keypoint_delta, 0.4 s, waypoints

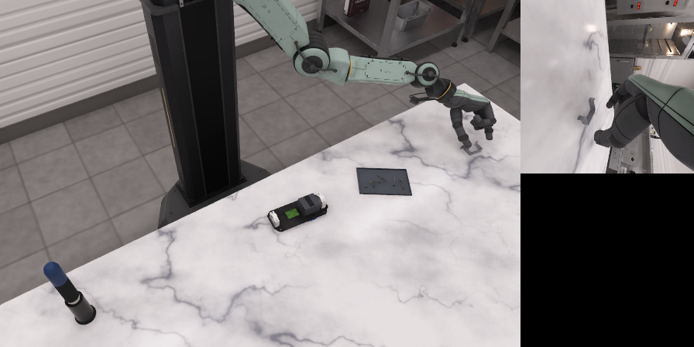R 660 945 937, 32 61 -72, 92 -3 39, 37, tips 19 17 148, 20 95 150, 8 52 90, -13 49 79. Camera 996, 0 76 65, 100 0 0

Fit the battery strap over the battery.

R502507500494500498503500501t500500500i500500500m500500500r500500500
